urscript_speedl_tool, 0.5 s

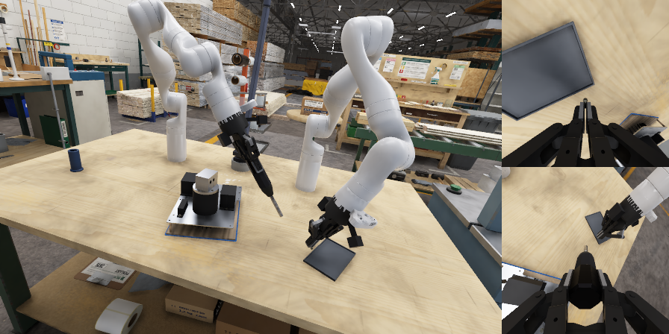R 37 266 653, 54 83 -16, 30 -36 -88, 34. L 225 442 564, -38 92 11, -84 -29 -46, 2. Camera 501, 4 39 92, 99 -10 0

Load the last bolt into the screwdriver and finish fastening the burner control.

speedl(in_tool([0.000, 0.000, 0.000, 0.00, 0.00, 0.00]), a=5) # right
rq_move(183) # right
speedl(in_tool([-0.019, 0.003, 0.005, -0.11, -0.05, 0.73]), a=5) # left
rq_move(255) # left
